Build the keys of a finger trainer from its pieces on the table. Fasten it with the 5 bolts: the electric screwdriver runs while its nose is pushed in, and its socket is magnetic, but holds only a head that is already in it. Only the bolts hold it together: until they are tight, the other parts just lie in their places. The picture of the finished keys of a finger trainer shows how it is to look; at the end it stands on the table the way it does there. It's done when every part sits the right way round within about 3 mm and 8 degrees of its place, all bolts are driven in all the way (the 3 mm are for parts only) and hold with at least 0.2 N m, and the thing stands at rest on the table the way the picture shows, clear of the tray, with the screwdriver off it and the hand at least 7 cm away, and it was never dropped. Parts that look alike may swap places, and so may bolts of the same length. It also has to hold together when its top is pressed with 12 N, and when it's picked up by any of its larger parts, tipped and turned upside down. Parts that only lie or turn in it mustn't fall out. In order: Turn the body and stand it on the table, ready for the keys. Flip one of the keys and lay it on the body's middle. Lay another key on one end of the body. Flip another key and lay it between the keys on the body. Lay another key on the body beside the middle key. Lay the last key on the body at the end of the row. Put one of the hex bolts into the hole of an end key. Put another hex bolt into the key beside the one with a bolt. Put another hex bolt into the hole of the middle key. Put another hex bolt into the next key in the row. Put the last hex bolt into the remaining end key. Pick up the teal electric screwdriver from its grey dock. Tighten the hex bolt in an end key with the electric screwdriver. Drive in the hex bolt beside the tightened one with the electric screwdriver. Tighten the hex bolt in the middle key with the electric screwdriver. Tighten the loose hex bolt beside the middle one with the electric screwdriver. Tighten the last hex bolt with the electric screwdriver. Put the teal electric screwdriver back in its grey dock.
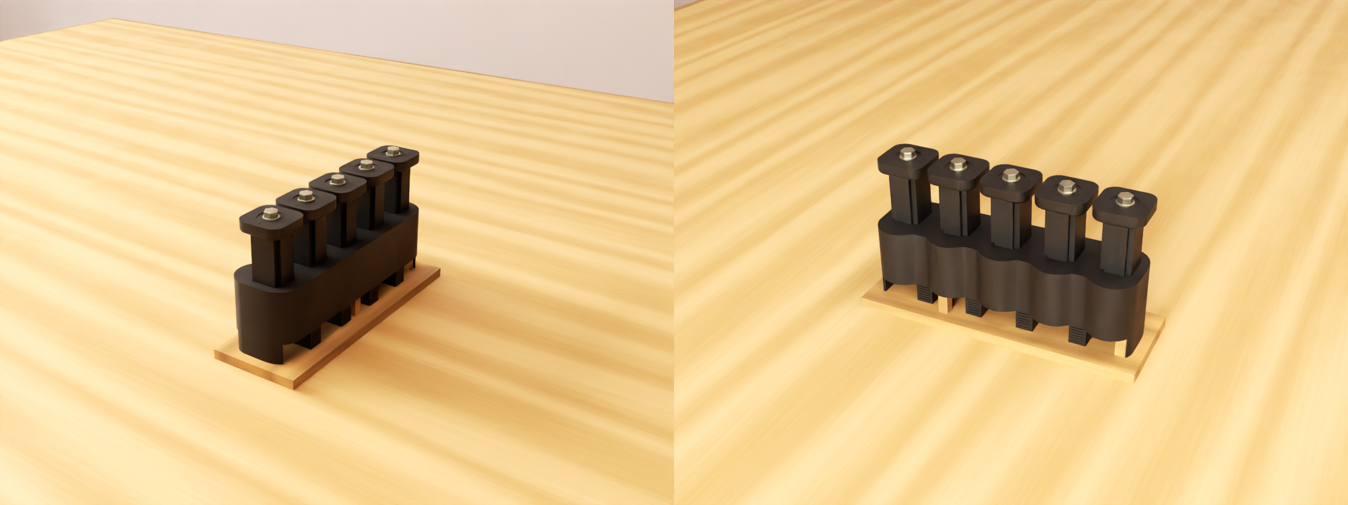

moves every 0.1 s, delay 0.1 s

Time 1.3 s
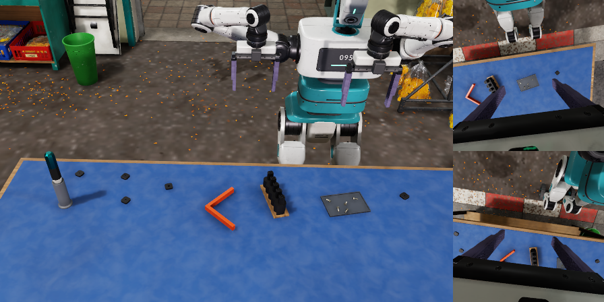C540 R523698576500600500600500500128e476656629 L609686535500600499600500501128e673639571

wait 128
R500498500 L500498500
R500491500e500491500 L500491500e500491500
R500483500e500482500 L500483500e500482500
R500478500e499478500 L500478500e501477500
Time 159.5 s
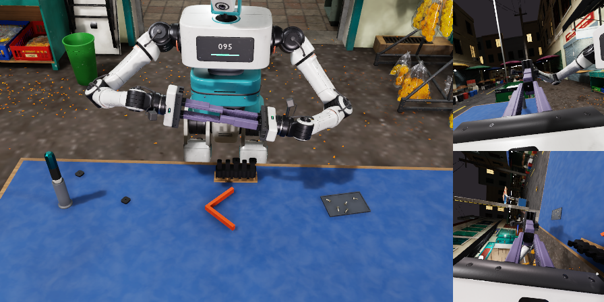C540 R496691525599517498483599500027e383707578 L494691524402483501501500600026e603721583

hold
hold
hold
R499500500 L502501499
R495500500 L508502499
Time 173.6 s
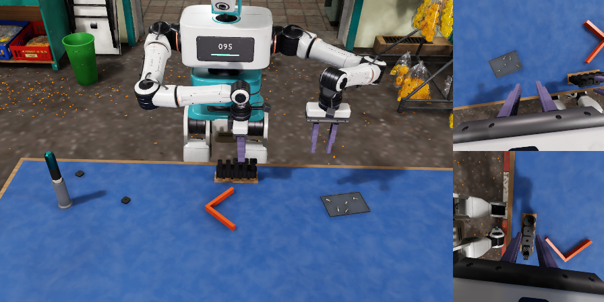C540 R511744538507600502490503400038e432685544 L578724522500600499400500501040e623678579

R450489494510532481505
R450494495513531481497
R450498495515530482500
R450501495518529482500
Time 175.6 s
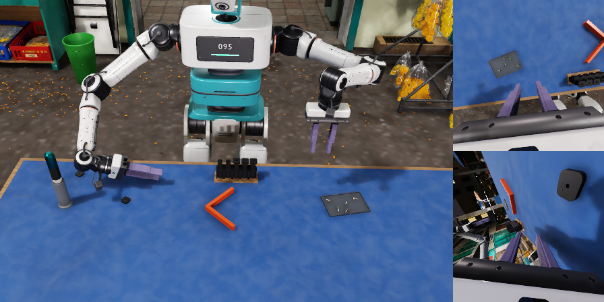C540 R440761529593534513464583542040e376707589 L578724522500600499400500501040e623678579

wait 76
R501500499
hold
hold
hold
hold
hold
hold
hold
hold
hold
hold
hold
hold
hold
hold
hold
hold
hold
hold
hold
hold
hold
hold
hold
hold
hold
hold
hold
hold
hold
hold
hold
hold
hold
hold
hold
hold
hold
hold
hold
hold
hold
hold
hold
hold
hold
hold
hold
hold
hold
hold
hold
hold
hold
hold
hold
hold
hold
hold
R500499500499499500504
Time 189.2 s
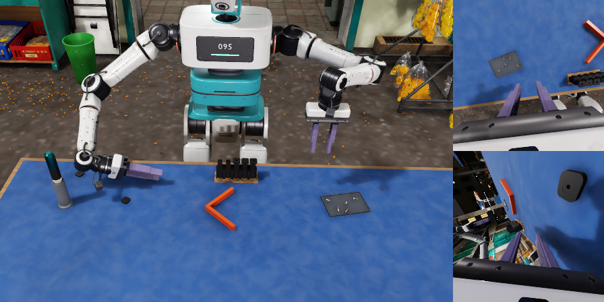C540 R440761529593534513464583542040e376707589 L578724522500600499400500501040e623678579

R497498498493497502500
R494496495484494505500
R490492491472488509500
R487489489464482512500
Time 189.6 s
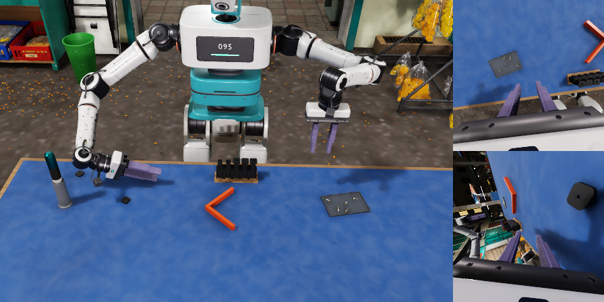C540 R438760528590541513457587524044e375706589 L578724522500600499400500501040e623678579

R485489488462478513500
R485491488462475513500
R484495487463472513500
R482498486465469514500
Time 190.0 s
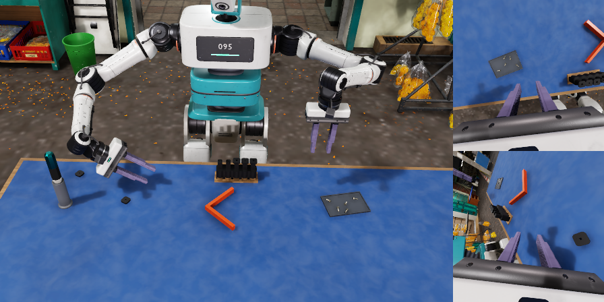C540 R432756522576564511446572456044e372700588 L578724522500600499400500501040e623678579

R482500485468467514500
R483501485470466514500
R483501486473465514500
R483502487476464515500
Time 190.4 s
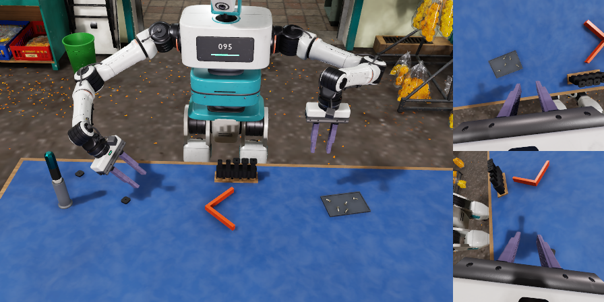C540 R424756515555583509472528408044e373696584 L578724522500600499400500501040e623678579

R484507488478461516500
R486511489480458516500
R488515491483457516500
R489517492487458516500
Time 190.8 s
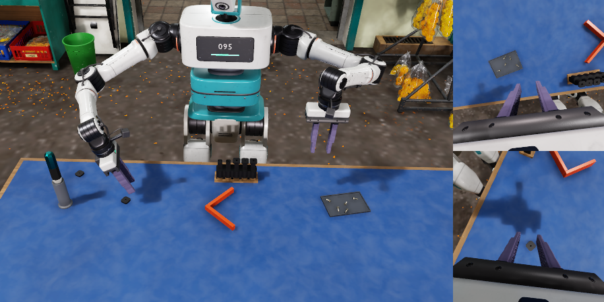C540 R417759510530595505530496405044e375695579 L578724522500600499400500501040e623678579

R490518491490457516500
R490517491492459516500
R492512494495470512500
R495507497498481508500
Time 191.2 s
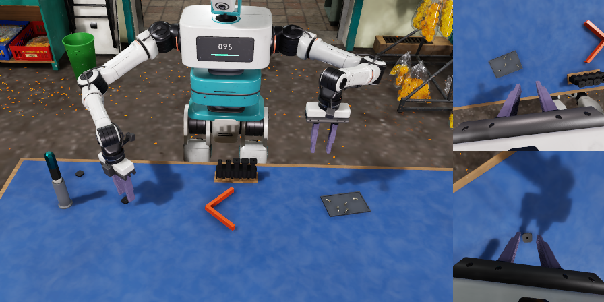C540 R413767506505600501581497442044e379695574 L578724522500600499400500501040e623678579

R498503498499491504500
hold
R500500500
hold
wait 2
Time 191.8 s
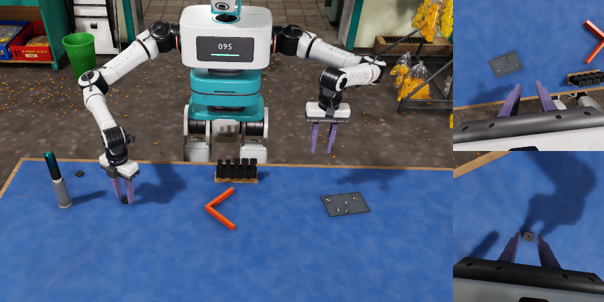C540 R412768505500600500588500452044e380695573 L578724522500600499400500501040e623678579

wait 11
R500501500500500500492
R499502499
R499503499500501500500
R499504499
R499504499
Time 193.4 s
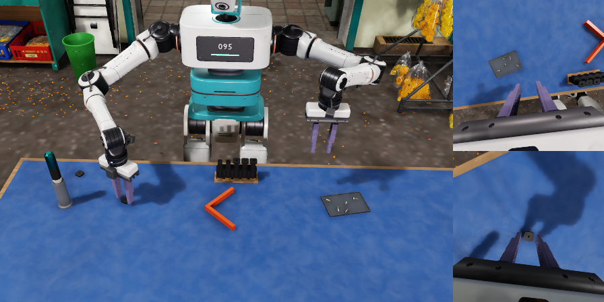C540 R412769505500600500587500451036e380695573 L578724522500600499400500501040e623678579

R500504499
R501504500
R501504500
R500504499
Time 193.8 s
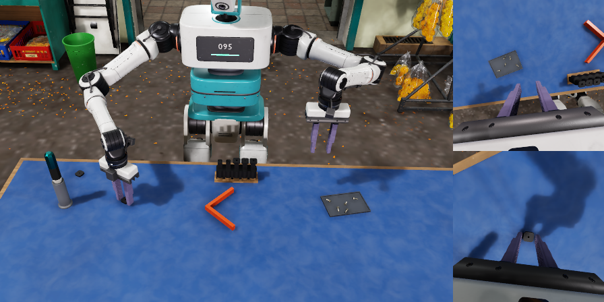C540 R412770505500600500587500451036e381696573 L578724522500600499400500501040e623678579

R500504499
R499505499
R500500500
hold
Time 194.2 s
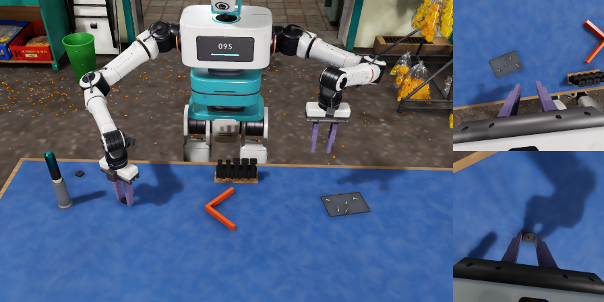C540 R412771505500600500587500451036e381696573 L578724523500600499400500501040e623678579

hold
hold
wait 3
R499500500
R499499500500501500493
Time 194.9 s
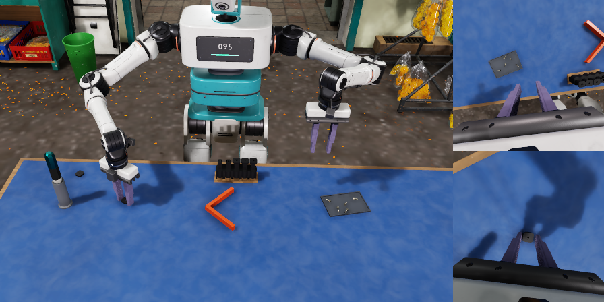C540 R412771505500600500587500451036e381696573 L578724522500600499400500501040e623678579

hold
hold
hold
R500500500500500500471
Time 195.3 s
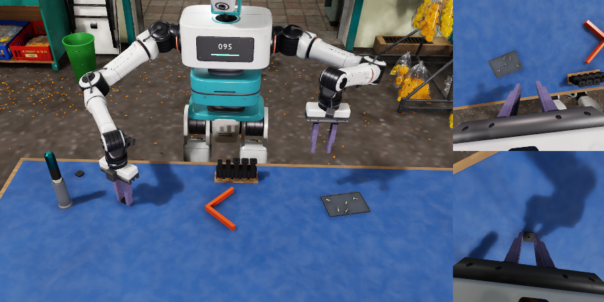C540 R412771505500600500587500450029e381696573 L578724522500600499400500501040e623678579

hold
R500500500
R500496500
R501491500
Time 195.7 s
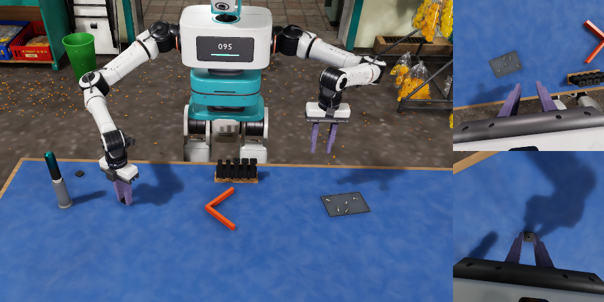C540 R412770505500600500587500450027e381696573 L578724522500600499400500501040e623678579

R500488500
R500487500
R500491500
hold
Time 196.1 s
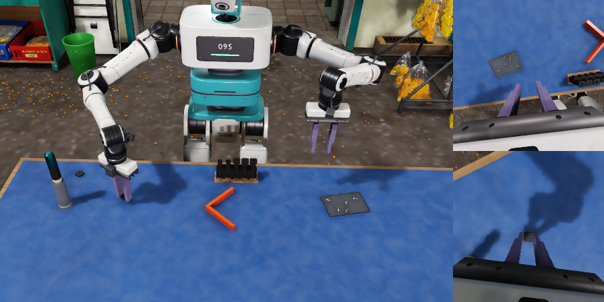C540 R412765505500600500587500450027e380694573 L578724522500600499400500501040e623678579

hold
hold
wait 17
R504495501500502500500
R509488504500504500500
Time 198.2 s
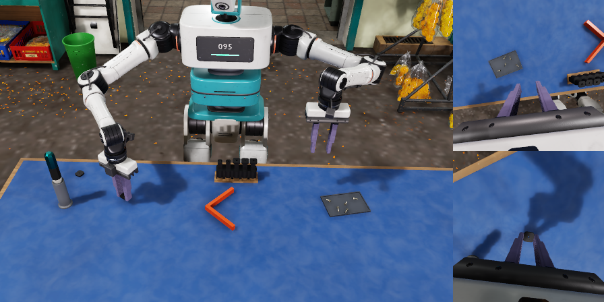C540 R412765505500600500586500450027e380694573 L578724522500600499400500501040e623678579

R518476508500508500500
R527466511500513499500
R532462512500515500500
R533462513501515500500
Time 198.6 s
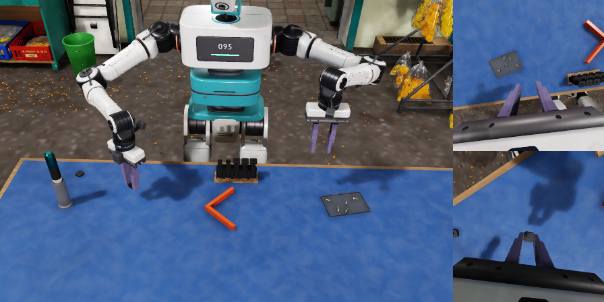C540 R421753509500600499578500437027e380692572 L578724522500600499400500501040e623678579

R535468514501515499500
R539474514501515499500
R545484516501516500500e514492483
R551493517500516500500e517491480
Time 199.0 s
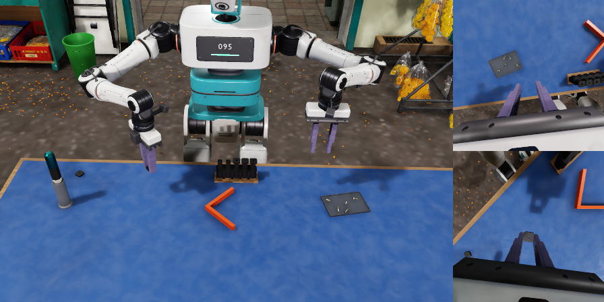C540 R438740515500600500561500421027e383689567 L578724522500600499400500501040e623678579

R552499519500516500500e520493480
R550501520501516499500
R550500519500515499500e525494480
R550502519500515499500
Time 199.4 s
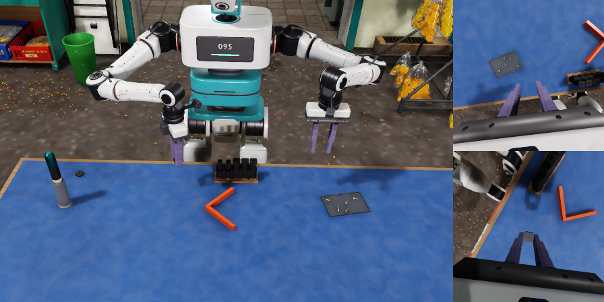C540 R460739525500600500540500408027e393687558 L578724522500600499400500501040e623678579

R549503518500515499500
R548507518500515499500
R548511517500515499500
R547513516500515499500
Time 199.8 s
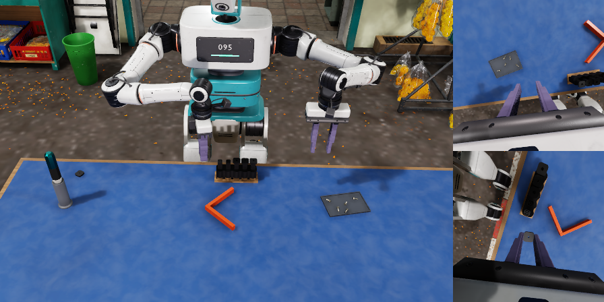C540 R482741533500600500518500402027e408687550 L578724522500600499400500501040e623678578

R538511512500512500500
R525508508500508500500
R513504504500504499500
hold
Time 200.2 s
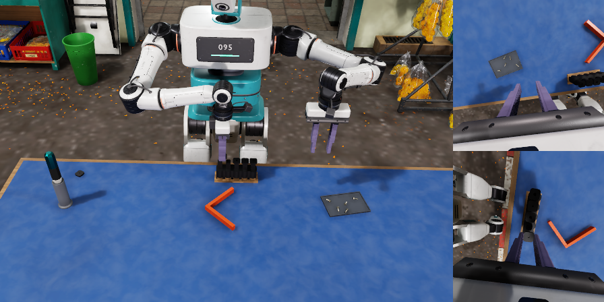C540 R496746538499600500502500400027e423691547 L578724522500600499400500501040e623678578

hold
hold
hold
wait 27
R502502500501501499500
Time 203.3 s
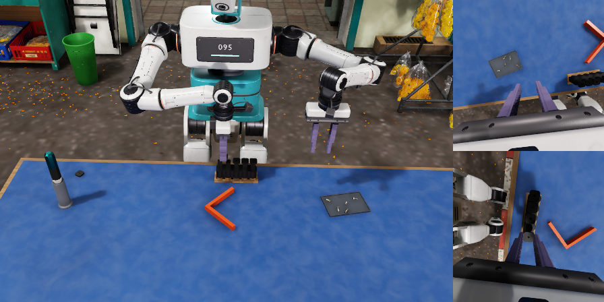C540 R497746538500600500502500400027e423691547 L578724522500600499400500501040e623678579

R504504500502501498500
R504504500503500497500
R504504499503500496500
R504504499503500496500
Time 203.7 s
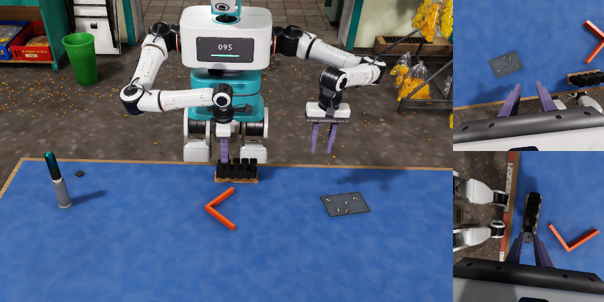C540 R498747538503600503501503400027e423692547 L578724522500600499400500501040e623678579

R504504499503500497500
R504505499503500497500
R503505499502500497500
R501504499
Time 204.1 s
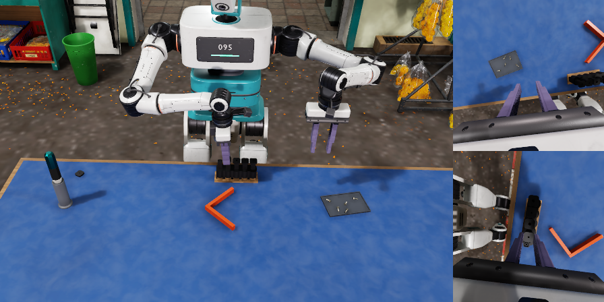C540 R500749538508599508502508400027e422694548 L578724522500600499400500501040e623678579

R500504500
R500505501
R500505501
R500500500
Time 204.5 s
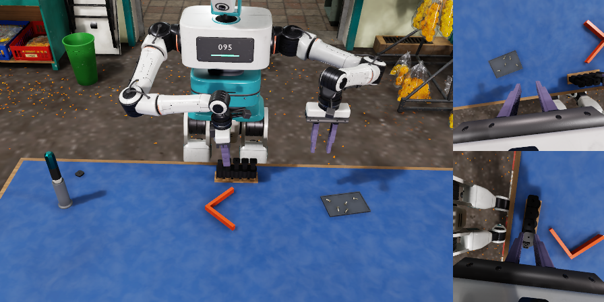C540 R500751538509599508502508400027e421695548 L578724522500600499400500501040e623678579

hold
hold
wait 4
R500500501
R501501502
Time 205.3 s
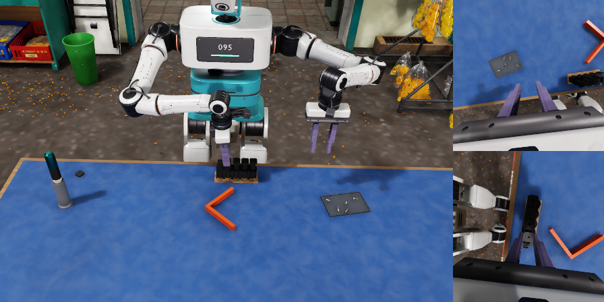C540 R500751538509599508502508400027e421695548 L578724522500600499400500501040e623678579

R502501503
R503502503501498500500
R503502502500498501500
R503502503499502502500
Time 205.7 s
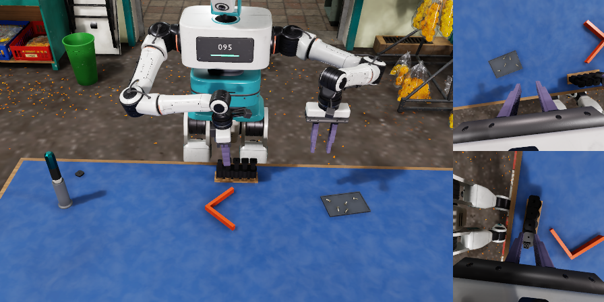C540 R500751538508599508503508400027e422695548 L578724522500600499400500501040e623678578

R504502503498504502500
R503502502498500502500
R502502501498497502500
R501501501498500502500
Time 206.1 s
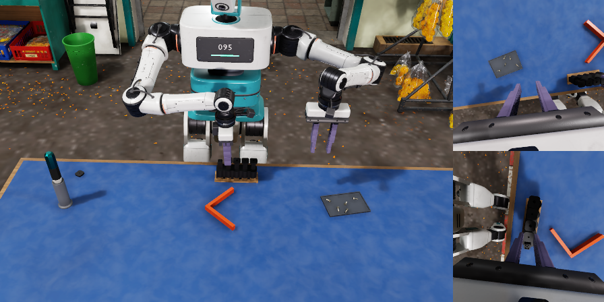C540 R501751539504600505501505400027e424695547 L578724522500600499400500501040e623678579

R502501502498503502500
R502502502498500502500
R502502501498497501500
R501502501499498501500
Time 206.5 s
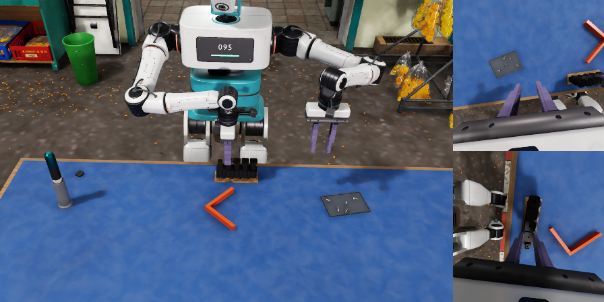C540 R501751539501600501500501400027e426694547 L578724522500600499400500501040e623678578

R501501501500500500500
hold
R501501501500500500500
hold
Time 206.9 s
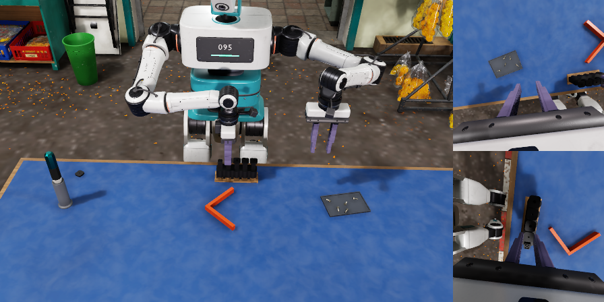C540 R501751539500600500501500400027e427693547 L578724522500600499400500501040e623678579

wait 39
R501501501500500500515
R501501501500500500511
hold
R500501500
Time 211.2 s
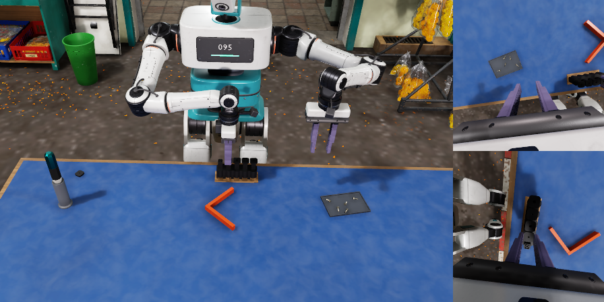C540 R501751539500600500500500400035e427693547 L578724522500600499400500501040e623678579

hold
R499495499
R499490500
R493486501500502501500e496487497
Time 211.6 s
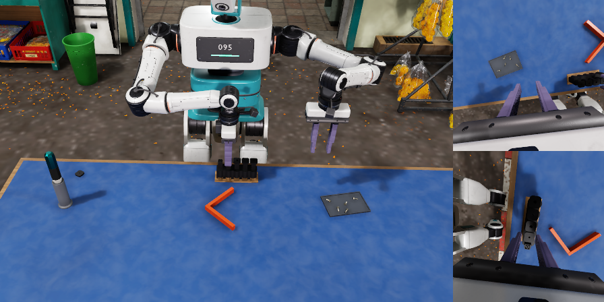C540 R501751539500600500501500400038e427693546 L578724522500600499400500501040e623678579

R485485502501504503505e491480496
R472491505502506506500e484477498
R460498507502509508500e478479501
R452503507501511510497e474480503
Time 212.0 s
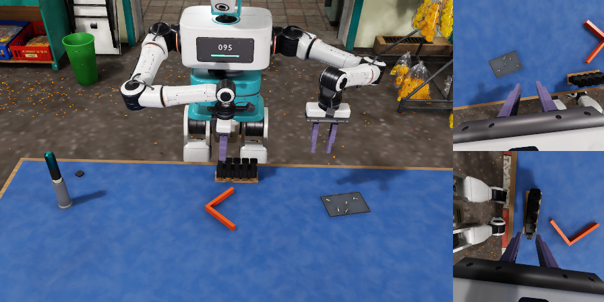C540 R494745540495600501495501400043e423686545 L578724522500600499400500501040e623678579

R449505507501512511500e474482505
R446505508501512512500e474481507
R443505509501512512500e473481509
R444506509500512512500
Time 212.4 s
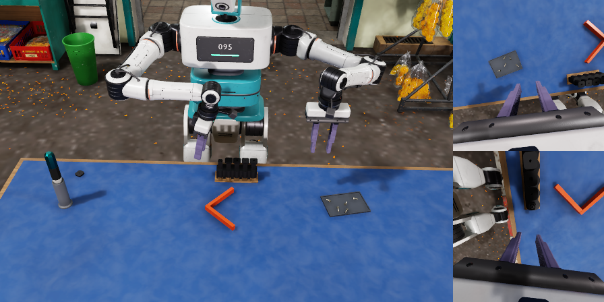C540 R472747543480598504477499403040e411677547 L578724522500600499400500501040e623678579

R446506508499512512500e477489511
R446505507499512512500e479485511 Le500500500
R446504507499511512500
R447504508498510512500e480491513
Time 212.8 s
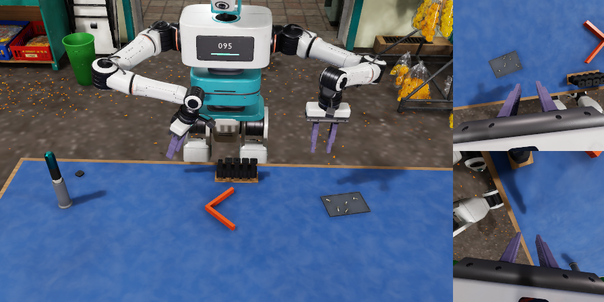C540 R447749546464593508460492409040e399671552 L578724522500600498400500501040e623678579

R448504508497510513500e483487512 Le500500500
R449505508497510513500
R449505508497510512500
R448505507496510512500
